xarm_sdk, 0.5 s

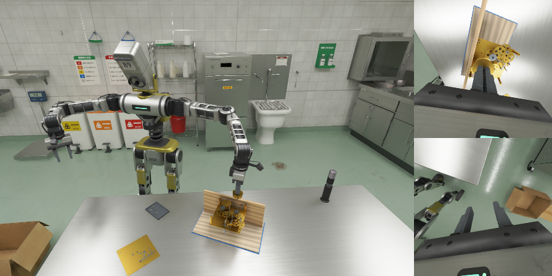R 430 -298 1047, 0 0 -100, 77 -63 0, 45. L 392 616 983, 5 -3 -100, 100 -4 5, 4. Base. Camera 1201 680 1650, -87 -23 -44, -25 97 0
right.set_servo_cartesian([430.2, -298.1, 1047.2, -180.0, 0.1, 50.8])
right.set_gripper_position(351)
left.set_servo_cartesian([392.0, 615.7, 983.3, 177.0, 1.7, 87.7])
left.set_gripper_position(28)
base.move(0.0, 0.0, 0.0)

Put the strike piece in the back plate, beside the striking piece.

right.set_servo_cartesian([429.9, -298.3, 1047.2, -180.0, 0.1, 50.9])
left.set_servo_cartesian([392.7, 615.8, 933.7, 176.9, 1.6, 87.8])
left.set_gripper_position(0)
